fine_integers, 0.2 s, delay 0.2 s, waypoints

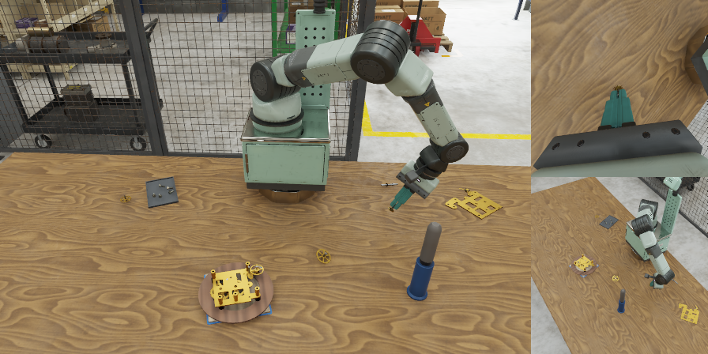R 172 321 80, -4 -43 -90, -50 -77 39, 2. Camera 1105 63 806, -82 -10 -57, -10 99 -3
17229,32124,7953,26071,-7161,1042,210

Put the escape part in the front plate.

19620,28344,8953,24689,-11298,690,380
